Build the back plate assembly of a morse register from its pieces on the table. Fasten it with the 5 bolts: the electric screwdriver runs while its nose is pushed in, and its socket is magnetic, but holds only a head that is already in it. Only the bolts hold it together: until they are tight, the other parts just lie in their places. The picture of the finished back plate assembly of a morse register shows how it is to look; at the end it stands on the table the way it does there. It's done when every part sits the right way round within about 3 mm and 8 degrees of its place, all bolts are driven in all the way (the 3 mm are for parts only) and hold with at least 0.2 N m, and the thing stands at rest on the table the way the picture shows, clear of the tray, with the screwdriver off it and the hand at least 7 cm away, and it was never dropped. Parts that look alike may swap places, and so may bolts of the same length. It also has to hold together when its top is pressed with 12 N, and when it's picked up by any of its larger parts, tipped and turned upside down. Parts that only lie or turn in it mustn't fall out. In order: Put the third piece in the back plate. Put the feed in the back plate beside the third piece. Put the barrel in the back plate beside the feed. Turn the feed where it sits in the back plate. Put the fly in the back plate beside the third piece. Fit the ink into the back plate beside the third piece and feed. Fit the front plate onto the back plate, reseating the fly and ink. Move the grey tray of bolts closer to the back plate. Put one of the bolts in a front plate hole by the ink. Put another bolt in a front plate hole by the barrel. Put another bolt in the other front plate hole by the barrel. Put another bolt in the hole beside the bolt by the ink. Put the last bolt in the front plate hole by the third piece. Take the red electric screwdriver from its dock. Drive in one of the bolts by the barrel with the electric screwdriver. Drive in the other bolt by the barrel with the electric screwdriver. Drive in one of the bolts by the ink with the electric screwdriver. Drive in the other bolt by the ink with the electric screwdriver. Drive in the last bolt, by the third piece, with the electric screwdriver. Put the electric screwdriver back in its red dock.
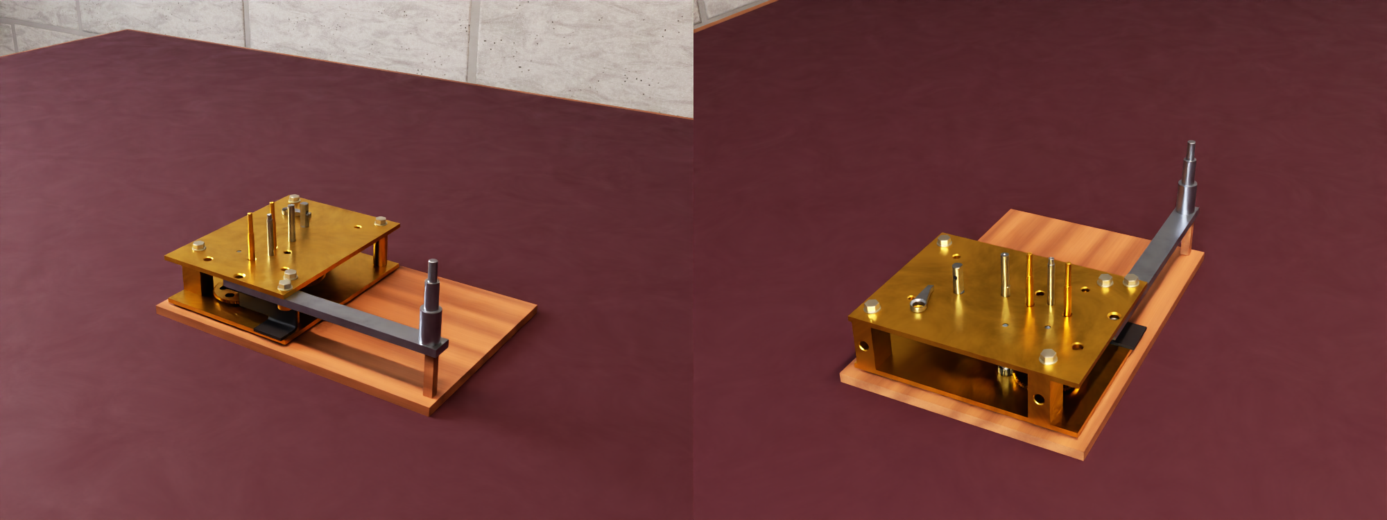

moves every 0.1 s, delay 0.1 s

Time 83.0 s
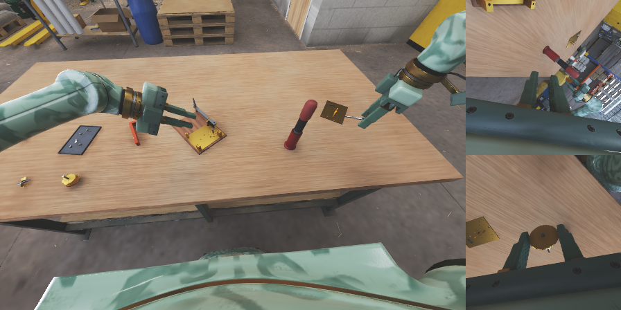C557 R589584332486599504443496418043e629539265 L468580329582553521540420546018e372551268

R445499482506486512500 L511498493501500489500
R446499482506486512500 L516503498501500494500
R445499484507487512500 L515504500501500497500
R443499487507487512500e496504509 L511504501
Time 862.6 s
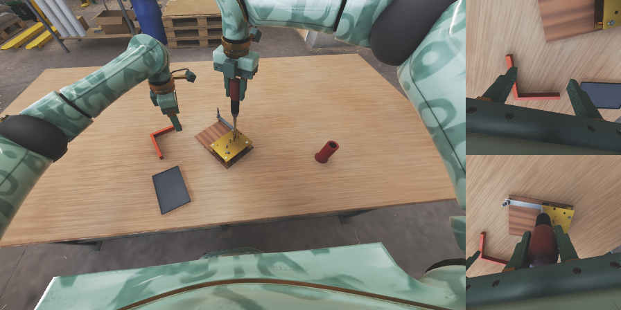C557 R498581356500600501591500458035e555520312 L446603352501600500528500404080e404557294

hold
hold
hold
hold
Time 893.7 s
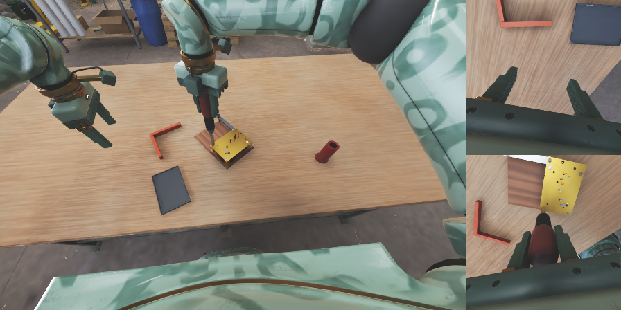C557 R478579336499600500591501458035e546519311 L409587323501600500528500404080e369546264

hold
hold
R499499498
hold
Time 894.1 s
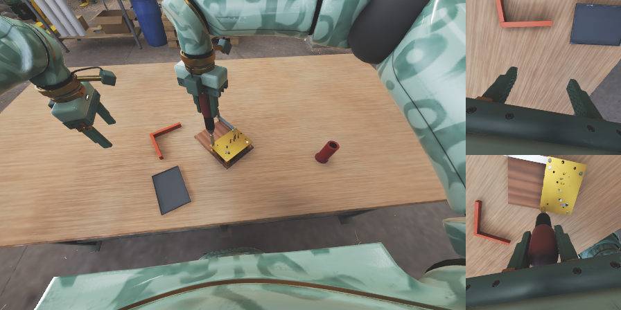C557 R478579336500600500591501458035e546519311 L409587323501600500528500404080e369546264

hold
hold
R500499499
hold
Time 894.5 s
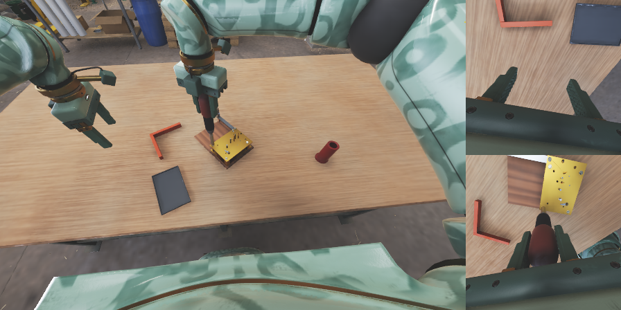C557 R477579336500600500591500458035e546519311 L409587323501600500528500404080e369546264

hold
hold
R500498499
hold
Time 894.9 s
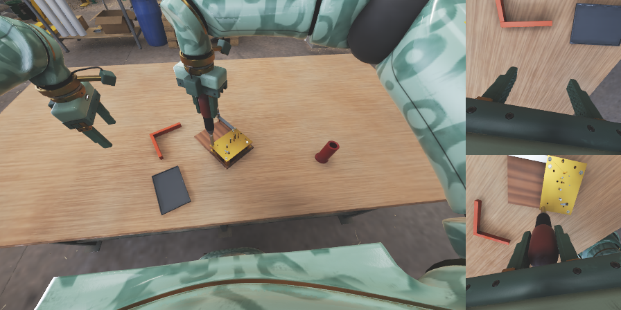C557 R477579336500600500591500458035e546519311 L409587323501600500528500404080e369546264

hold
hold
hold
R500499500
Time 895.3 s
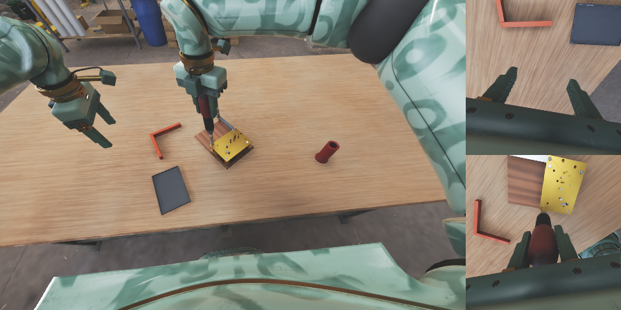C557 R477579336499600500591501458035e546519311 L409587323501600500528500404080e369546264

R500501499
R500504499
R500506499
R500506500499500500500
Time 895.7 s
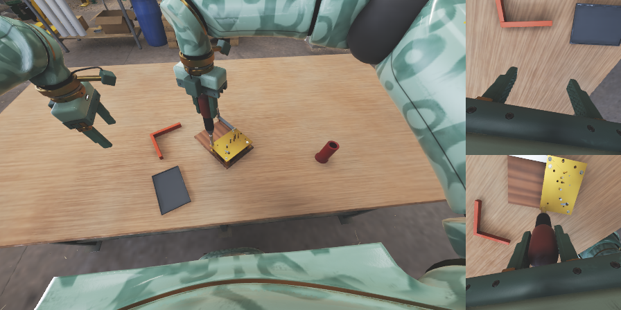C557 R477580336500600500591501458035e546519311 L409587323501600500528500404080e369546264

hold
hold
R500503499
R500504499
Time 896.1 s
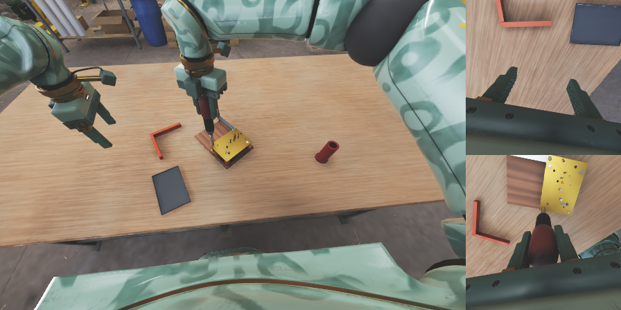C557 R477581336500600500591500458035e545520311 L409587323501600500528500404080e369546264

R500505499
hold
hold
R500504499
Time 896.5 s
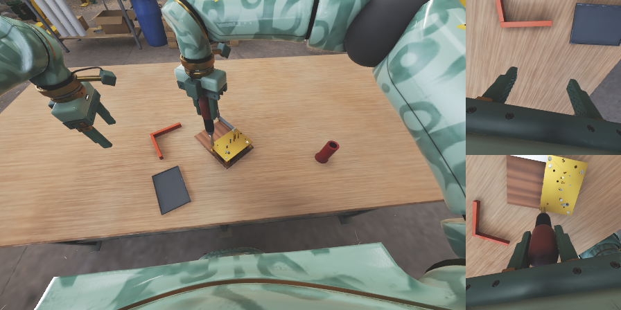C557 R477581336500600500591500458035e545520311 L409587323501600500528500404080e369546264

R500505499
hold
hold
R500505499
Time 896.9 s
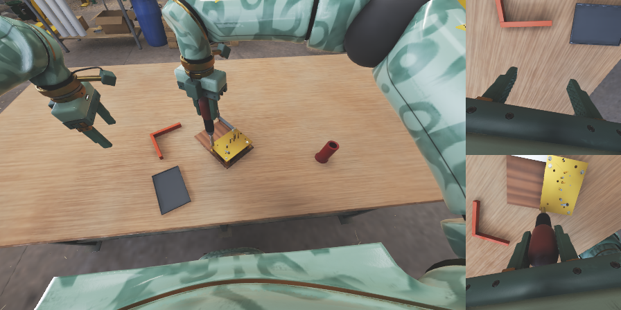C557 R477581336500600500591500458035e545520311 L409587323501600500528500404080e369546264

hold
hold
hold
hold
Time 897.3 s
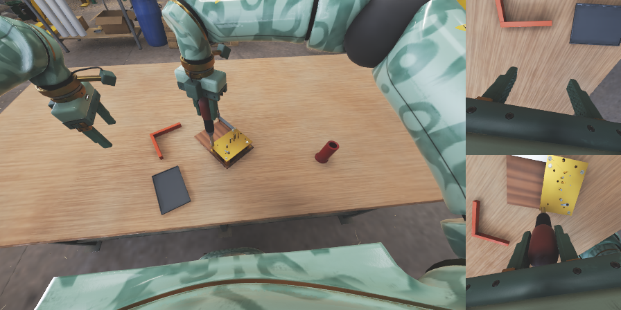C557 R477582336500600500591500458035e545520311 L409587323501600500528500404080e369546264

R500505499
hold
hold
R500505499
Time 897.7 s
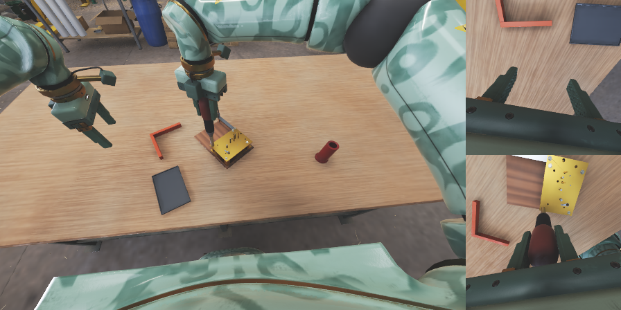C557 R477582336500600500591500458035e545520311 L409587323501600500528500404080e369546264

hold
hold
R500505499
hold
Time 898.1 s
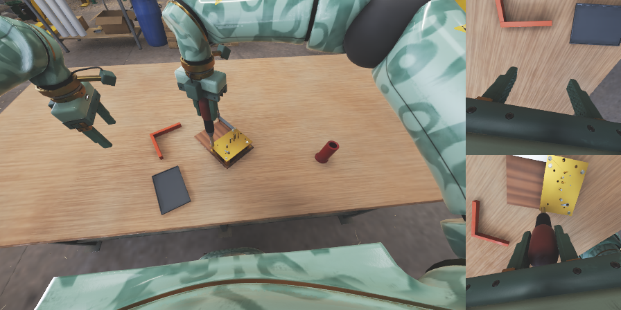C557 R477582336500600500591500458035e545520311 L409587323501600500528500404080e369546264

hold
R500505499
hold
hold
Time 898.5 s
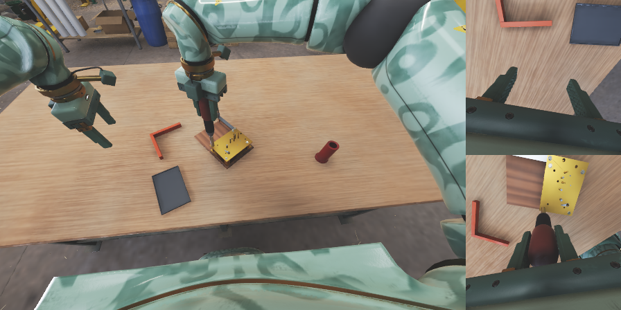C557 R477582336500600500591500458035e545520311 L409587323501600500528500404080e369546264

R500505499
hold
hold
hold
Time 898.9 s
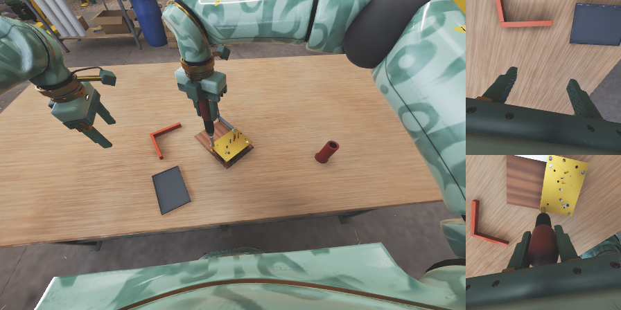C557 R477582336500600500591500459035e545521311 L409587323501600500528500404080e369546264

hold
hold
Re499496499
hold
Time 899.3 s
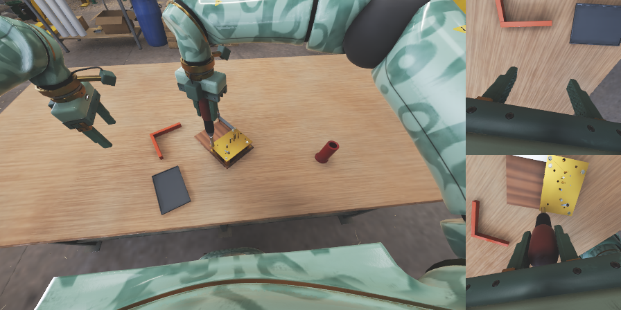C557 R477582336500600500591500458035e545521311 L409587323501600500528500404080e369546264

R500505499
hold
hold
hold
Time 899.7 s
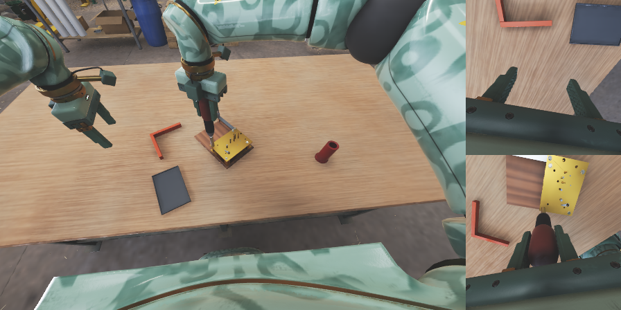C557 R477582336500600500591500458035e545519311 L409587323501600500528500404080e369546264

hold
R500504499
R500503499
R500500499
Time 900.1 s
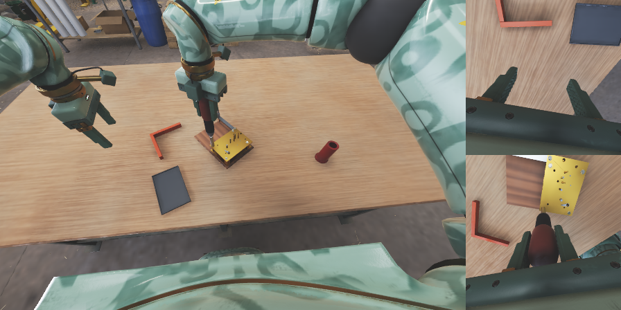C557 R477582336500600500591500458035e545519311 L409587323501600500528500404080e369546264

R500497499
R500494499
R501491499
R502485501
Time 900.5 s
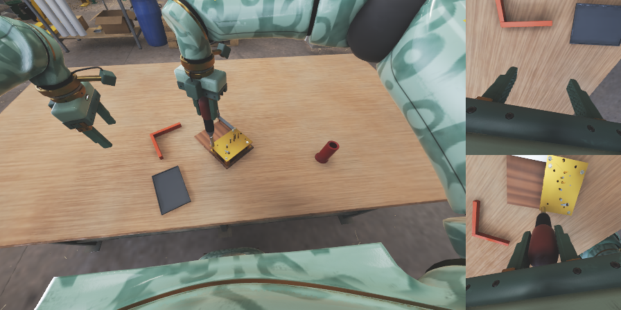C557 R477581336500600500591500458035e545518310 L409587323501600500528500404080e369546264

R505482503
R511484509
R518487516
R526490523
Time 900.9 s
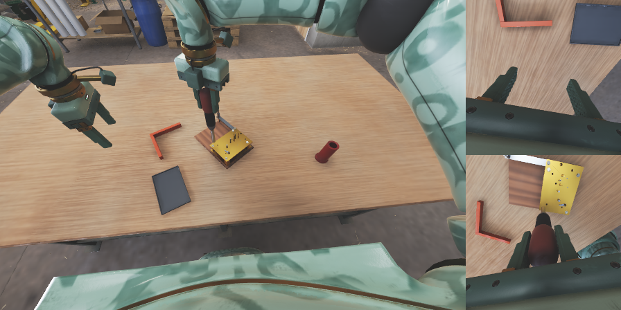C557 R480575338500600499591500458035e547515310 L409587323501600500528500404080e369546264

R530494526
R527498524
R521503518
R513506510
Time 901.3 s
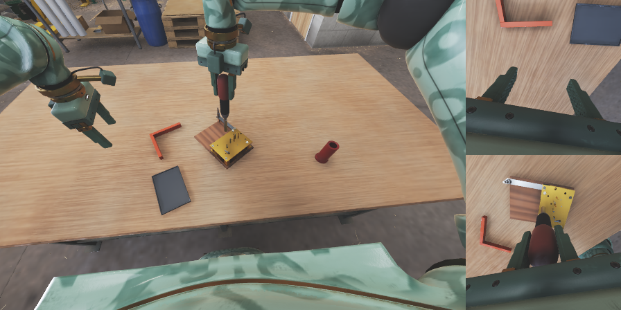C557 R491573348499600499591500458035e553514310 L409587323501600500528500404080e369546264

R507506505
R503504502
R501502500
hold
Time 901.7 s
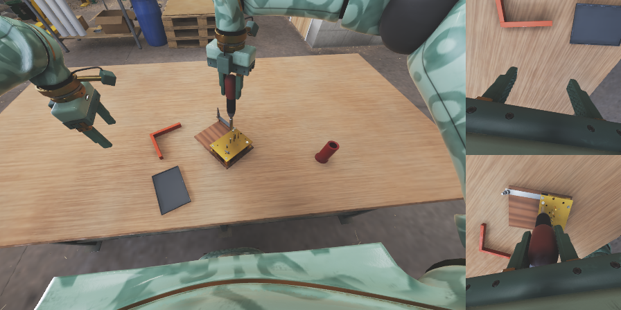C557 R495576351500600499591500458035e555516310 L409587323501600500528500404080e369546264

hold
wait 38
R501499500
R501500501
R502502502
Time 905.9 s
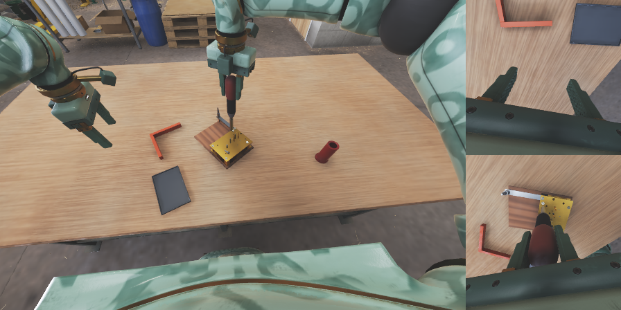C557 R495576351500600499591500458035e555516311 L409587323501600500528500404080e369546264

R502502503
R502502503501500500500
R502502503
R502501502
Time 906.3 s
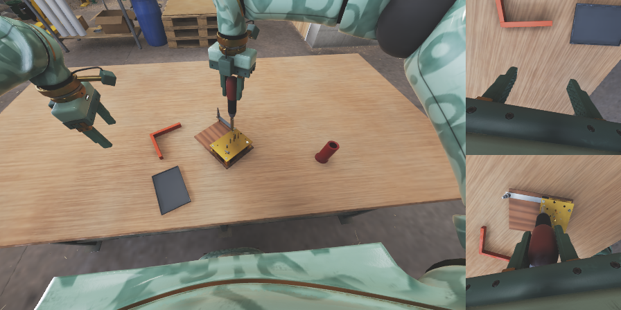C557 R495578353500600500591500458035e555517311 L409587323501600500528500404080e369546264

R501500500
R500500499
R500500499
R500500499
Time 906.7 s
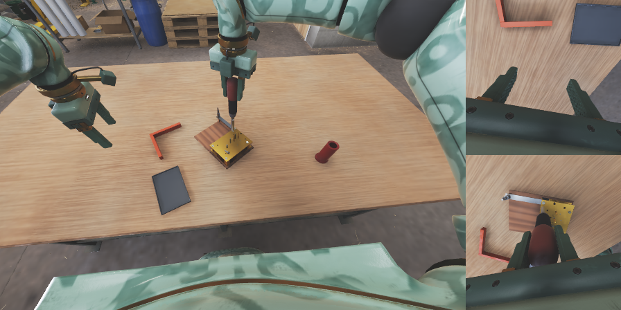C557 R496579354500600500591500458035e555518311 L409587323501600500528500404080e369546264

R500501499
R500498499
hold
hold
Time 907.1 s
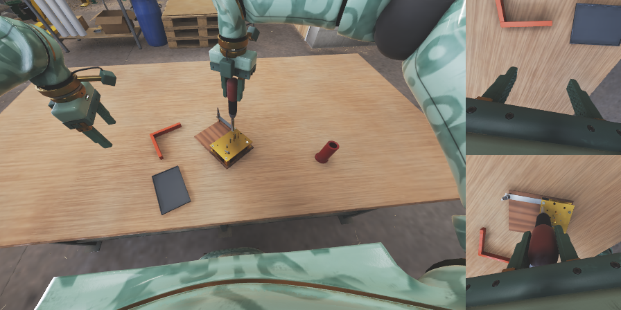C557 R496579353500600500591500458035e555518311 L409587323501600500528500404080e369546264

hold
hold
hold
hold
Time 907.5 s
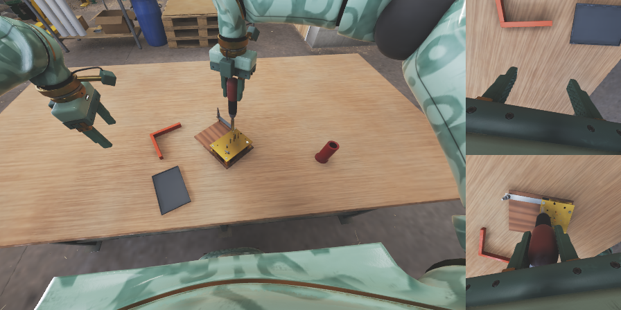C557 R496579353500600500591500458035e555518311 L409587323501600500528500404080e369546264

hold
hold
R501499500
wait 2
R500499498
hold
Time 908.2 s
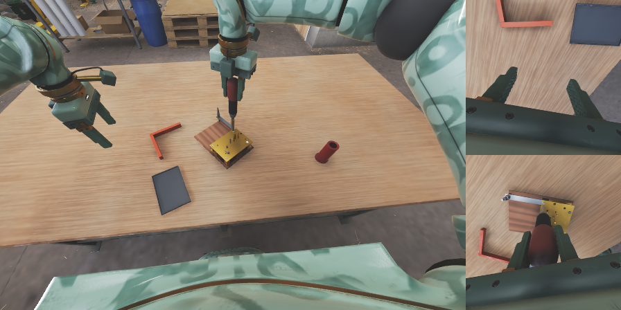C557 R496579354500600500591500458035e555518311 L409587323501600500528500404080e369546264

hold
R501499499
R501499498
hold
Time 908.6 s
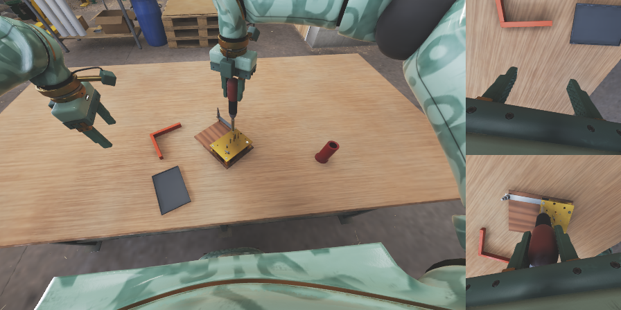C557 R496579353500600500591500458035e555518311 L409587323501600500528500404080e369546264

R500498499
hold
hold
hold
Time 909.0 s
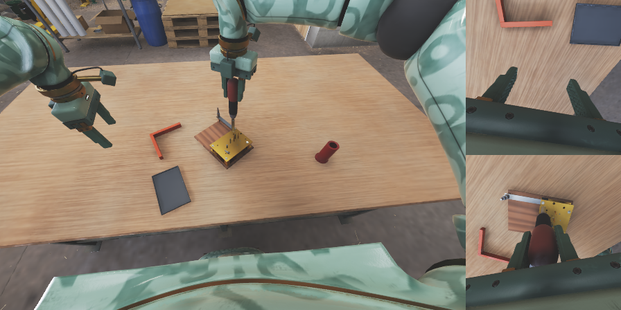C557 R496579353500600500591500458035e556518311 L409587323501600500528500404080e369546264

hold
hold
hold
hold
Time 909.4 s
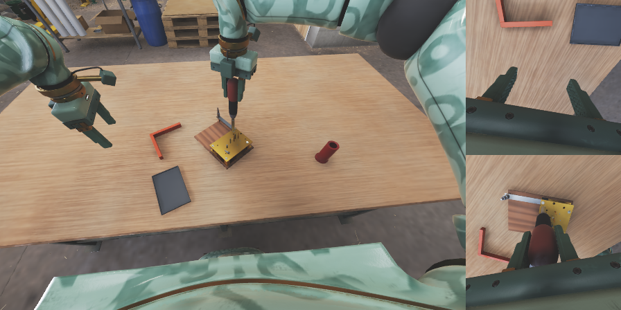C557 R496579353500600500591500458035e556518311 L409587323501600500528500404080e369546264

hold
R501499499
R501501499
R500504499
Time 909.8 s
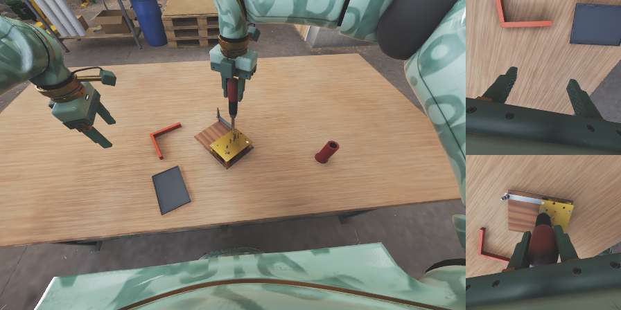C557 R496579353500600500591500458035e556518311 L409587323501600500528500404080e369546264

R500505499
R500506499
hold
R500504500500500500500
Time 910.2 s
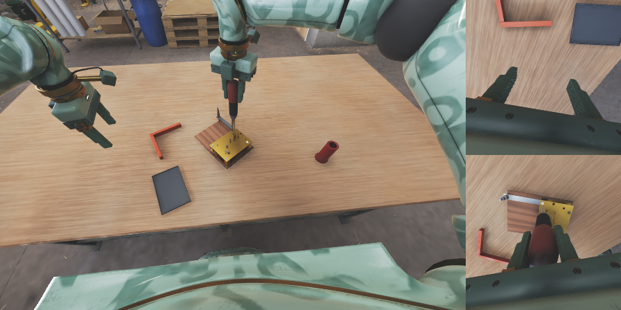C557 R496580353500600500591500458035e555518311 L409587323501600500528500404080e369546264

hold
R500504500
hold
R500504500
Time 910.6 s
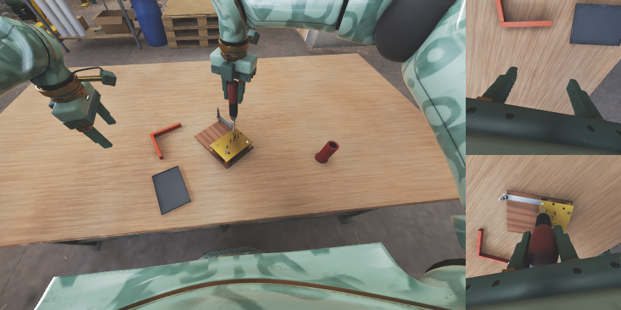C557 R496581353500600500591500458035e555519311 L409587323501600500528500404080e369546264

R500504499
R500504499
R500504499
R500505500
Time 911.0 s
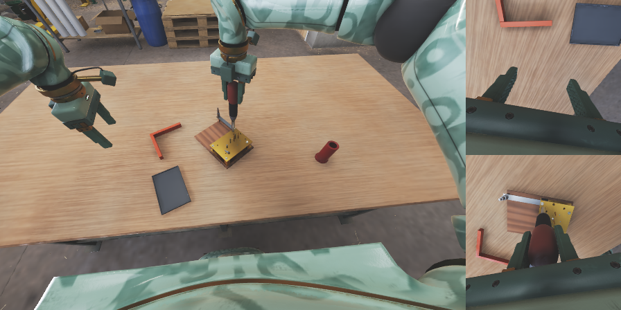C557 R496581353500600501591500458035e556519312 L409587323501600500528500404080e369546264

hold
hold
hold
R501505500
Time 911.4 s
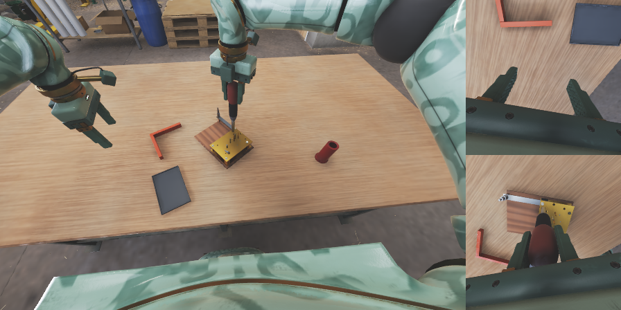C557 R496581353500600501591500458035e555519312 L409587323501600500528500404080e369546264

hold
hold
hold
R500505499
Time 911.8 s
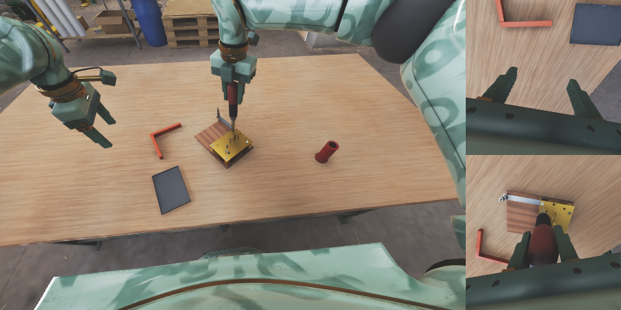C557 R496582353500600500591500458035e555519312 L409587323501600500528500404080e369546264

hold
hold
R501505500
hold
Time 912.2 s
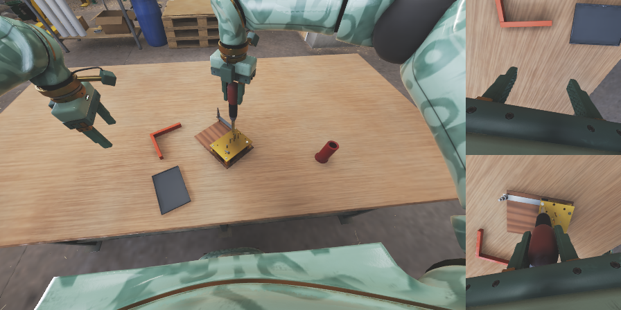C557 R496582353500600501591500458035e555519312 L409587323501600500528500404080e369546264

R500505500
hold
R500505499
hold
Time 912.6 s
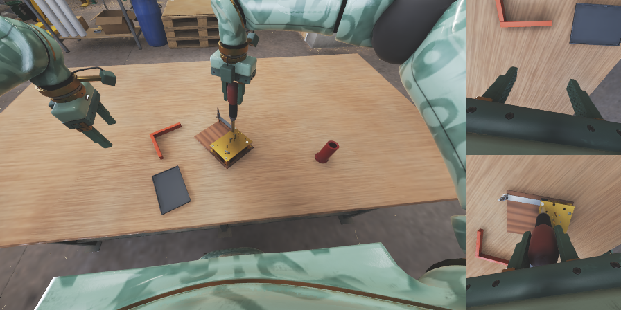C557 R496582353500600501591500458035e555519312 L409587323501600500528500404080e369546264

R501506500
hold
hold
R500505499
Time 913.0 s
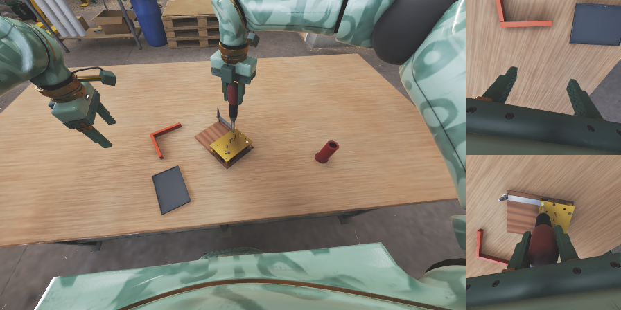C557 R496582353500600500591500458035e556520312 L409587323501600500528500404080e369546264

hold
hold
hold
hold
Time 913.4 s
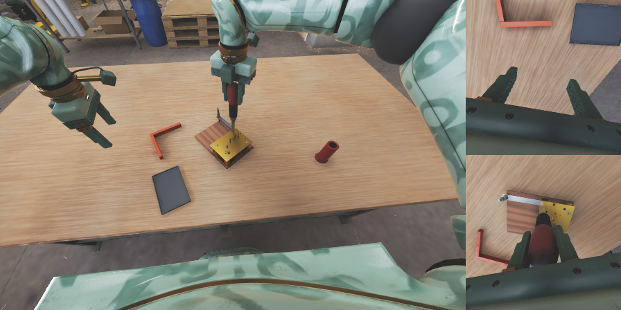C557 R496582353500600501591500458035e556519312 L409587323501600500528500404080e369546264

hold
hold
hold
hold
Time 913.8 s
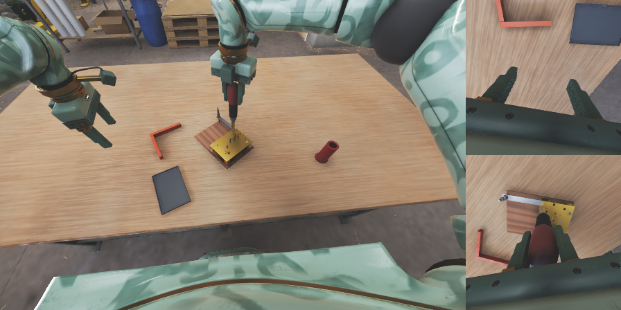C557 R496582353500600501591500458035e556519312 L409587323501600500528500404080e369546264

hold
hold
hold
R501504500
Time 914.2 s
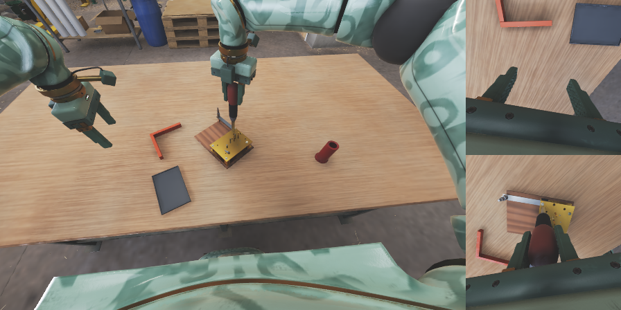C557 R496582353500600501591500458035e556519312 L409587323501600500528500404080e369546264

R501503500
R500500499
R500498499
R500495499
